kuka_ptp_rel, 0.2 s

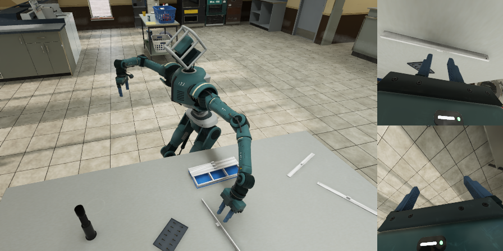R joints 108 72 -91 113 -78 102 -97, 390 -336 261, 1 0 -100, 64 77 0, 110. L joints 76 93 -110 46 -34 52 110, 311 769 68, 50 -1 -87, 3 100 0, 38. Torso joints 350. Base. Camera 760 1209 999, -42 -70 -57, -86 52 0

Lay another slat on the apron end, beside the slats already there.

L: PTP_REL {A1 -0.28, A2 -0.70, A3 -0.39, A4 -0.70, A5 0.85, A6 -0.12, A7 -0.34}
